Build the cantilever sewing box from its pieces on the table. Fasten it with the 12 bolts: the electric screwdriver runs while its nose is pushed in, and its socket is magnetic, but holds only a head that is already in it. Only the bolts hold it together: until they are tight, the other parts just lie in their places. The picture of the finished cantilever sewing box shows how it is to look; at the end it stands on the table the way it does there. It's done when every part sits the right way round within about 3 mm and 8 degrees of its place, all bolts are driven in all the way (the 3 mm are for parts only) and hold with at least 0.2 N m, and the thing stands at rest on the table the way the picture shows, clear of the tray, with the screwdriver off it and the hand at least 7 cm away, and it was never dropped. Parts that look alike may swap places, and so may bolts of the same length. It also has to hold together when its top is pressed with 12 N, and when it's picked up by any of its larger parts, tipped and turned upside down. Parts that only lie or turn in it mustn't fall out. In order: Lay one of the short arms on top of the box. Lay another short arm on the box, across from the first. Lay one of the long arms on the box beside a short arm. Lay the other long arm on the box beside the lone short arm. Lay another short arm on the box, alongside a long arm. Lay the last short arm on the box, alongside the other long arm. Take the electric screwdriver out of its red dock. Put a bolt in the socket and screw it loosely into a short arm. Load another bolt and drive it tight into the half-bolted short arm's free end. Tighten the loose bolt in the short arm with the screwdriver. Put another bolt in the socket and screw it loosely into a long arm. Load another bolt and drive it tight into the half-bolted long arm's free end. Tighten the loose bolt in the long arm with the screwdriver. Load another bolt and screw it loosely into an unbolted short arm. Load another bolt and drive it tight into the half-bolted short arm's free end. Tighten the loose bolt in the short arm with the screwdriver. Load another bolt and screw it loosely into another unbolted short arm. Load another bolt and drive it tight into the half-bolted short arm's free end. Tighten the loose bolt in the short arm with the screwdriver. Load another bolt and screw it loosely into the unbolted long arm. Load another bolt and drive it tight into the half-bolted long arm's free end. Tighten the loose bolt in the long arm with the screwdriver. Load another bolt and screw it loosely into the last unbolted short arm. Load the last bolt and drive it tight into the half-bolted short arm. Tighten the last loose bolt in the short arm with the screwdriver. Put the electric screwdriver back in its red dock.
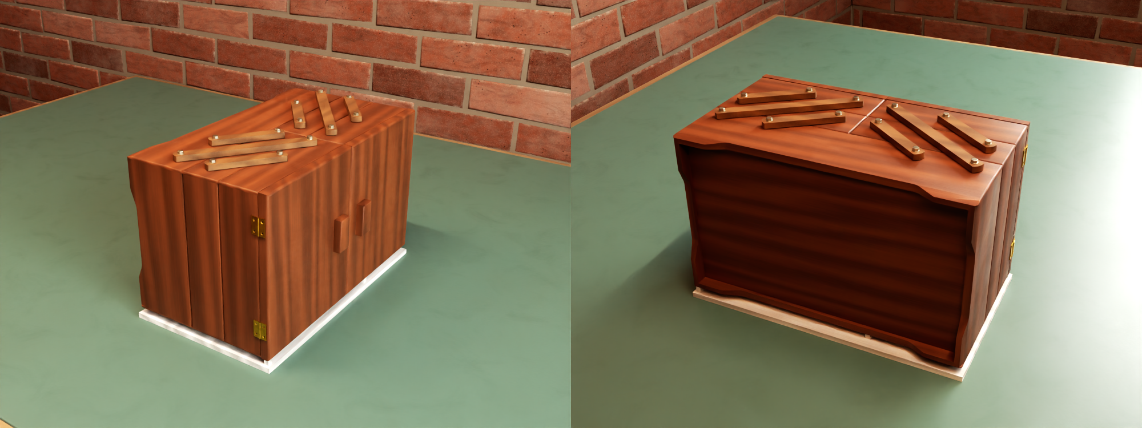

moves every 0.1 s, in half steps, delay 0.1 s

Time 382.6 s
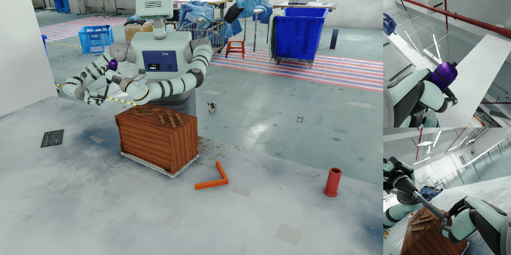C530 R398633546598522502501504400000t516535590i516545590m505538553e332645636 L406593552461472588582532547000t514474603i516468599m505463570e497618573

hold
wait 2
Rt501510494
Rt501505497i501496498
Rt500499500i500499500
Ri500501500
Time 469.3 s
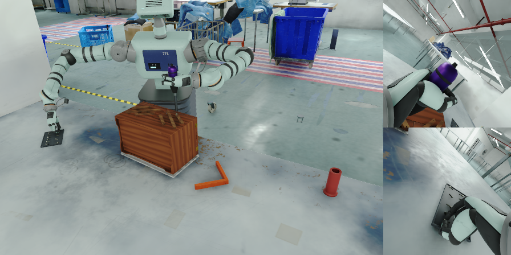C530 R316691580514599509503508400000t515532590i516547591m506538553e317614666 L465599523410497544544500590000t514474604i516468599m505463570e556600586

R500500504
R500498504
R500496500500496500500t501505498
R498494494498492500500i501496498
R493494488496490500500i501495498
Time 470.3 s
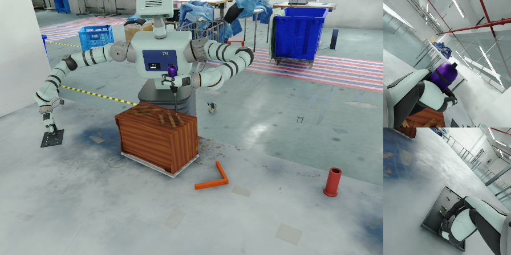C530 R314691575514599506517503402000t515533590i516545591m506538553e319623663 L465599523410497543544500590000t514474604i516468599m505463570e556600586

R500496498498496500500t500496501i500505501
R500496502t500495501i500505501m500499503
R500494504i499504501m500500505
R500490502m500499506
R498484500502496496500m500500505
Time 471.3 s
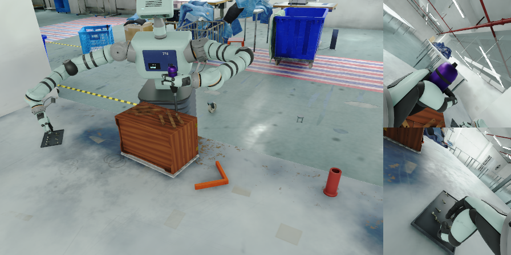C530 R310687573528595511532502405004t515528590i515551592m506537561e321629652 L465599523410497543543500590000t514474604i516468599m505463570e556600586

R496494500504492492500
hold
hold
hold
hold
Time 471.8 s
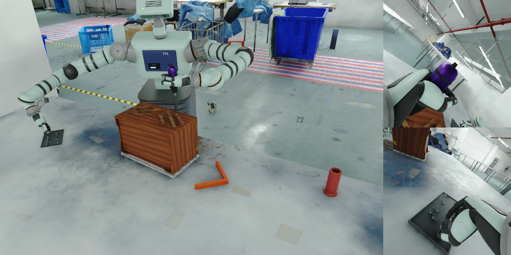C530 R309686573532594515537502407004t515528590i515551592m506537562e322630648 L465599523410497543544500590000t514474604i516468599m505463570e556600586

R502496502
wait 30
R502494502
R502490504
R502484504
R502478504500502500500
R504478504500506500500
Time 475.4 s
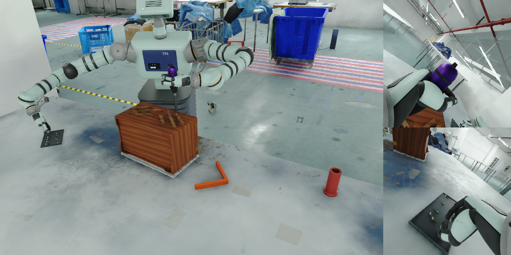C530 R309684573532594515536502407004t515528590i515551592m506537562e321628650 L465599523410497544544500590000t514474604i516468599m505463570e556600586

R508488506498514500500
R510498507498518500500
R508508508500518500500
R506512506500516500500
R504512502
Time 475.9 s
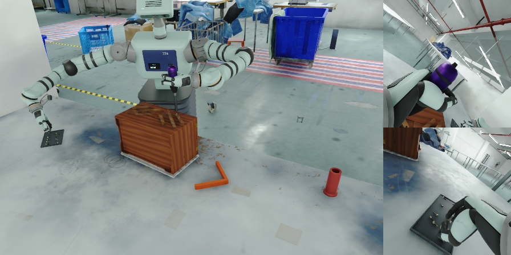C530 R311684574533594510523502403004t515528590i515551592m506537562e320627657 L465599523410497544544500590000t514474604i516468599m505463570e556600586

R502508502500504500500
hold
R502496502
hold
hold
hold
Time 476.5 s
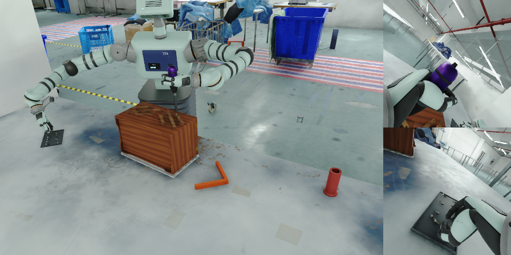C530 R311686574534594509520502402004t515528590i515551592m506537562e320627657 L465599523410497544544500590000t514474604i516468599m505463570e556600586

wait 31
R508500504
R514506507
R516512507
R514514505
R508512506
R504508504
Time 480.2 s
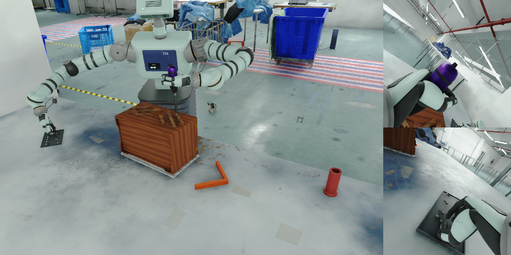C530 R314690575534594509520502402004t515528590i515551592m506537562e320629658 L465599523410497544544500590000t514474604i516468599m505463570e556600586

R502508502
R502508502
Rt499499500
hold
Rt499500500i500499500
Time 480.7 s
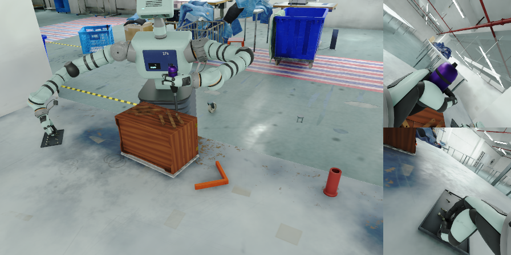C530 R315691575534594509520502402003t515528590i515551591m506537562e321630658 L465599523410497543544500590000t514474604i516468599m505463570e556600586

R502504504t500504499i501496499m500500499
Rt500508497i501493497m500500497
Rt500509496i501492496
Rm500500497
Rt500505499i501496499m500500497
hold
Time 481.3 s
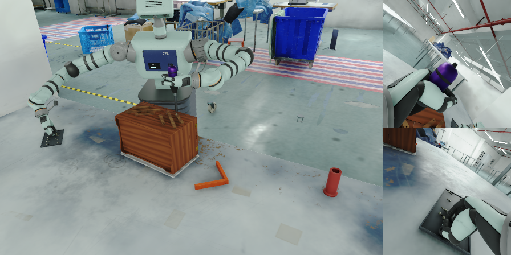C530 R315692575534594509520502402000t515534587i516546589m506537558e321630658 L465599523410497544544500590000t514474604i516468599m505463570e556600586

Ri501495499m500500497
Rt500506498
Ri500494498m500500498
Rm500500498
Rt501507497i501494497
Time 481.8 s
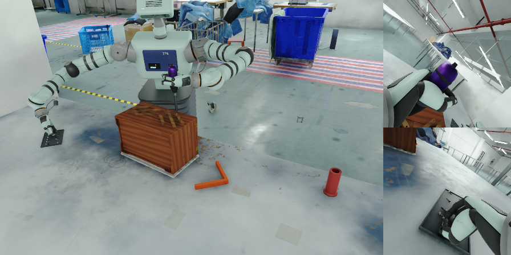C530 R315692575534594509520502402000t515534589i516545590m506537555e321630658 L465599523410497543544500590000t514474604i516468599m505463570e556600586

Rm500501498
hold
hold
R502502502
R502500502t501509495i502492495
R502496504
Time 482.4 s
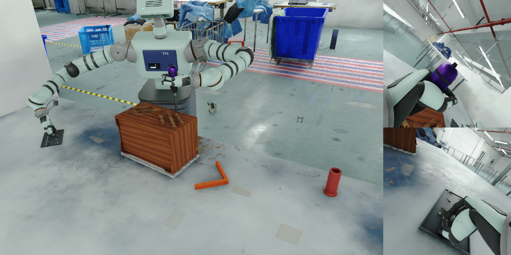C530 R315692575534594509520502402000t515534589i516545590m506538553e321630658 L465599523410497544544500590000t514474604i516468599m505463570e556600586

R502492504t501510495i502491495
R502488502
R500484502
R500484502
R502488502
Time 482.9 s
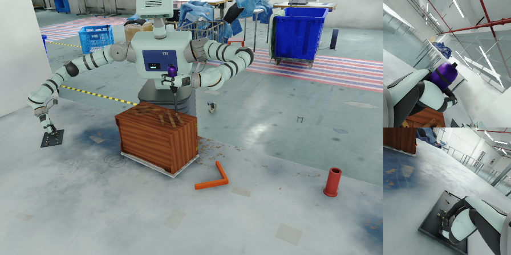C530 R315689575534594509520502402000t515534589i516545591m506538553e320629659 L465599523410497544544500590000t514474604i516468599m505463570e556600586

hold
hold
hold
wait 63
R504492502
R510488499500502498500
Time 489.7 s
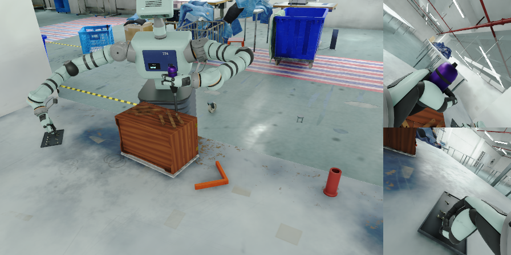C530 R315689575534594509520502402000t515534589i516545591m506538553e320628659 L465599523410497544544500590000t514474604i516468599m505463570e556600586

R520482499500502494500
R526476497501502490500
R530474494501500490500
R532472492501500488500e497488490
R534470492503502488500
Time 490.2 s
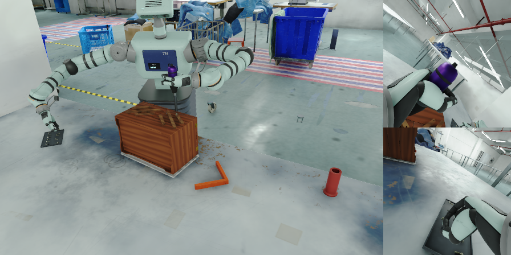C530 R322683573542590510519502402000t515534589i516545591m506538553e319625659 L465599523410497544544500590000t514474604i516468599m505463570e556600586

R534470492503502488500
R536470492501502488500
R536470492501502488500
R536470492501502488500
R536470492501500486500
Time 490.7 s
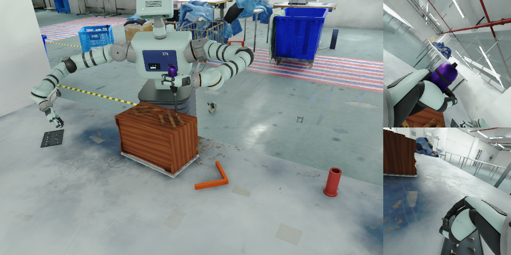C530 R332676570552585511517502402000t515534589i516545591m506538553e319623658 L465599523410497544544500590000t514474604i516468599m505463570e556600586

R534472492501500486500
R534474492501502488500
R536472494503502488500
R536472494503502488500
R536472494501502488500
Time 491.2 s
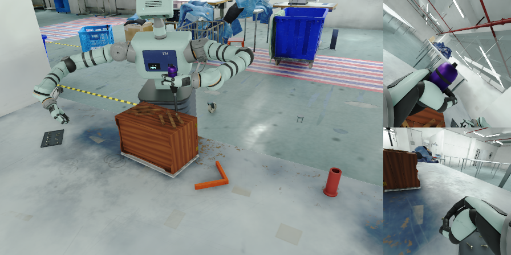C530 R342669567562578513516503401000t515534589i516545591m506538553e319622656 L465599523410497544544500590000t514474604i516468599m505463570e556600586

R536472492501502488500
R534472492501502488500
R532472492501500488500
R532472492501500488500e505516488
R534472492501502488500
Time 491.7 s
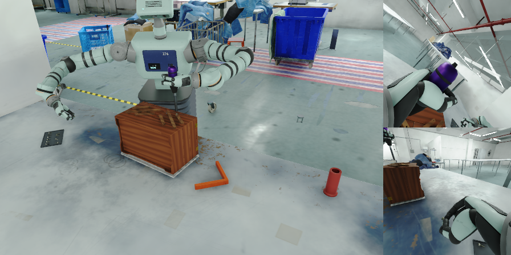C530 R351662564570570513516503401000t515534589i516545591m506538553e319622655 L465599523410497544544500590000t514474604i516468599m505463570e556600586

R534474494501502488500
R532474494501502488500
R532474492501502488500
R534472492501502488500
R534472494503502488500 L496490508500502502500
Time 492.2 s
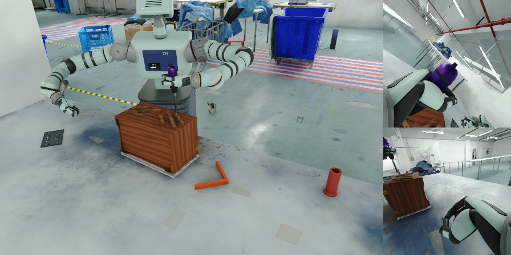C530 R361655562578561513514503401000t515534589i516545591m506538553e320623653 L465599523410497544544500590000t514474604i516468599m505463570e556600586

R532474494503500488500e505514486 L489484515500508504500
R532472494501500488500e507524486 L475476523498514508500
R534472494501502488500 L462468530499520514500
R534472494501502488500 L454464537501524518500
R532474496501502488500 L452460539501526518500
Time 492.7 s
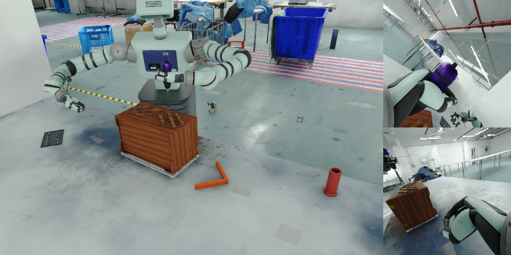C530 R370648559584552514514504401000t515534589i516545591m506538553e320626650 L457592529418487556556505583000t514474604i516468599m505463570e551602583

R532474494501502488500 L450462537499526518500
R534474492501502490500 L450462535499526520500
R534474492501502490500 L448464535499528520500
R534472492501502488500 L448466535501528520500
R534474494501502488500 L448470535501526520500
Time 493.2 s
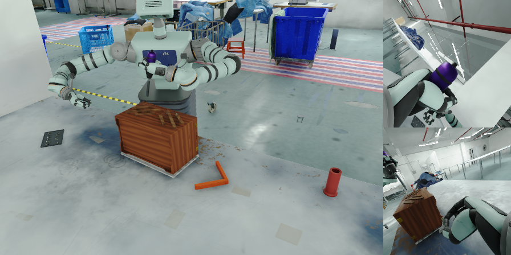C530 R379641557590542513512505401000t515534589i516545591m506538553e321627647 L443582539440474575574517565000t514474604i516468599m505463570e537606575

R534474496501502488500 L448472533499526518500
R534474496501500488500 L448474531499526518500
R534474494501500488500 L445478529501526520500
R534474492503502488500 L445484527501526520500
R536474492503502488500 L445488525501526520500
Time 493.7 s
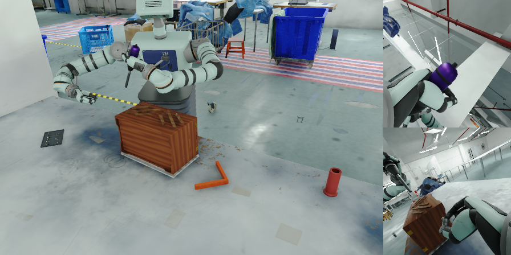C530 R388635554594531513512506401000t515534589i516545591m506538553e323628643 L428577547466465587583532545000t514474604i516468599m505463570e514609571

R536472492501502488500 L449498521501524518500
R534472494501502488500 L455510518499520516500
R534472494501502490500 L467516516499514512500
R532472494501502490500 L479520513500510506500
R528476496502502492500 L490516509500506504500
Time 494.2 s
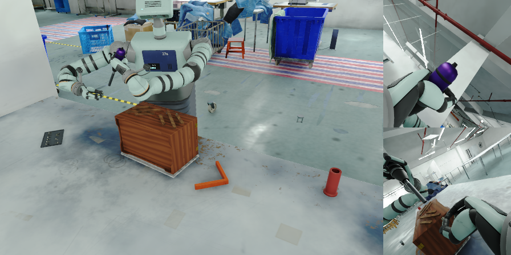C530 R397627552597520512511506401000t515534589i516545591m506538553e325629638 L417581550487461591585542531000t514474604i516468599m505463570e491612573

R520484499500502494500 L496510506
R512490499500500496500
hold
L504496506
hold
hold
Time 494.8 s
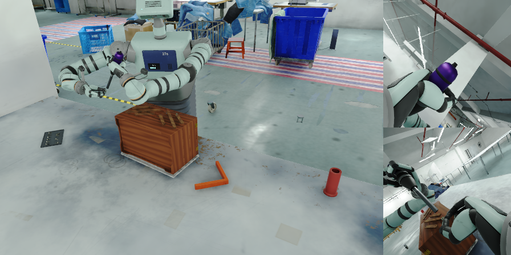C530 R400626551598517512511507401000t515534589i516545591m506538553e325629636 L416583551488461591585543530000t514474604i516468599m505463570e489613574

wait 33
L504496508
L502498508
L500502508
L499506510
L499506510
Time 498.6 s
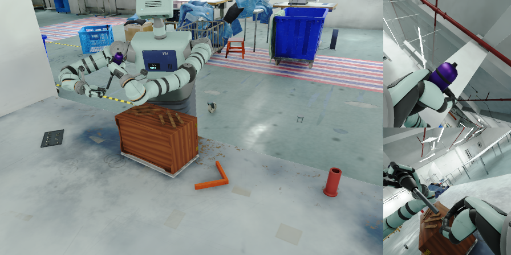C530 R400626551598517512511507401000t515534589i516545591m506538553e325629636 L416584551488461591585543530000t514474604i516468599m505463570e488614574

L498502508
L500500506
hold
hold
hold
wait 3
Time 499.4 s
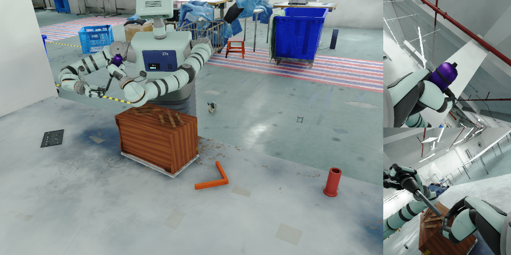C530 R400626551598517512511507401000t515534589i516545591m506538553e325629636 L415585551488461591585543530000t514474604i516468599m505463570e487614574

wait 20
L504498508
L504500508
L504500506
L502500506
L502502506
L502500506
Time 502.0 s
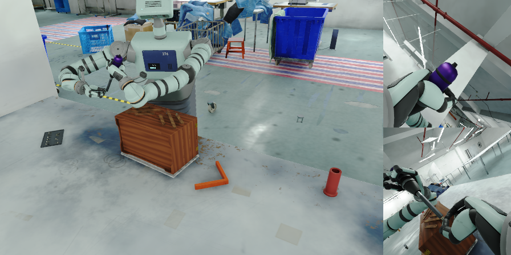C530 R400626551598517512511507401000t515534589i516545591m506538553e325629636 L414587552488461591585543530000t514474604i516468599m505463570e487615575

Rt502510494
L503494510
L501494512
L501492514
L501490514
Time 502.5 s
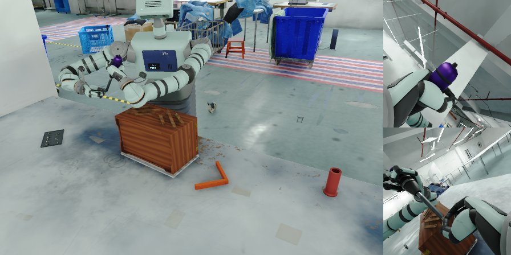C530 R400626551598517512511507401000t515534589i516545591m506538553e325629636 L414587552488461591585543530000t514474604i516468599m505463570e488615574

R502494502
R502494502
hold
hold
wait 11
L504492504
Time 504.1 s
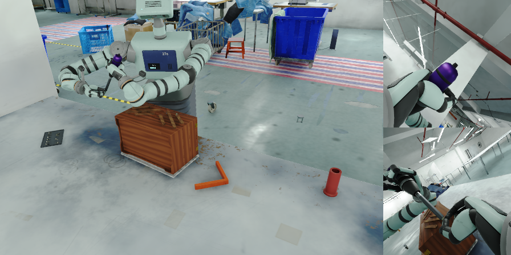C530 R400625551598517512511506401000t515534589i516545591m506538553e325629636 L414586553488461591585543530000t514474604i516468599m505463570e488615574

L506490504
L510488501
L512484499
L514482499
L514484499
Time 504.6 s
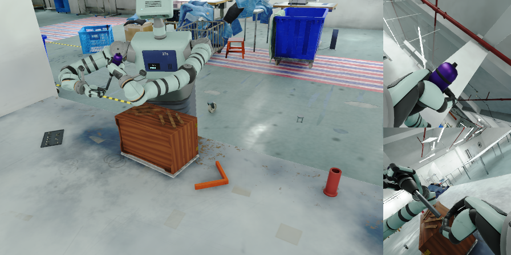C530 R400625551598517512511507401000t515534589i516545591m506538553e325629636 L415584552488461591585543530000t514474604i516468599m505463570e489614574

R502498504 L510486499
L508490502
hold
L504494506
hold
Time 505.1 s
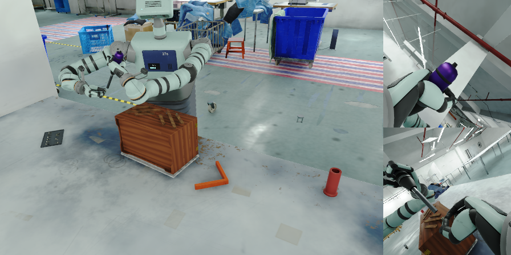C530 R400625551598517512511507401000t515534589i516545591m506538553e325629636 L416582551488461591585543530000t514474604i516468599m505463570e489613574

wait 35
L502498508
L500502508
L500506508
L498508508
L498504508
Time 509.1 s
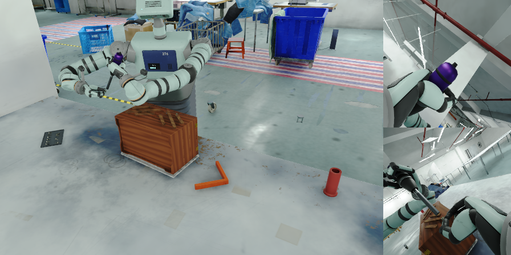C530 R400625551598517512511507401000t515534589i516545591m506538553e325629636 L415584552488461591585543530000t514474604i516468599m505463570e488614574

L500502508
hold
hold
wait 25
L506498506
L504500506
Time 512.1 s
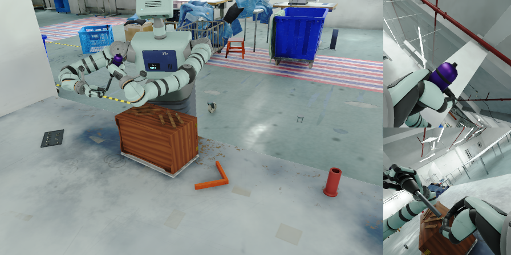C530 R400625551598517512511507401000t515534589i516545591m506538553e325629636 L415586552488461591585543530000t514474604i516468599m505463570e488614574

L502500506
L502500506
L502500506
hold
hold
